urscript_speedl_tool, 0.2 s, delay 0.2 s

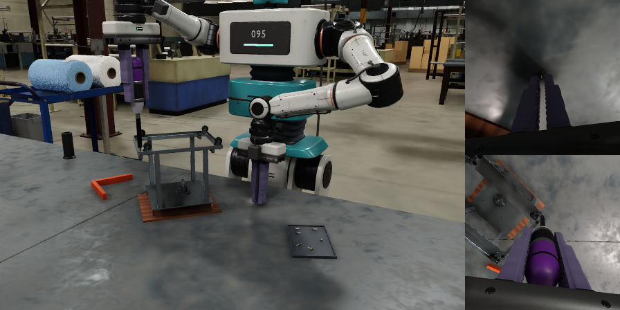R -226 134 936, 0 100 0, -59 0 -81, 33. L 75 438 1040, -3 100 -4, 81 0 -58, 9. Base. Camera 459, 0 29 96, 100 0 0

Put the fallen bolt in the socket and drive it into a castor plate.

speedl(in_tool([-0.001, -0.002, 0.005, 0.00, 0.00, 0.00]), a=5) # right
rq_move(210) # right
speedl(in_tool([-0.001, -0.005, 0.018, 0.00, 0.00, 0.00]), a=5) # left
rq_move(236) # left
set_base([0.000, 0.000, 0.00])
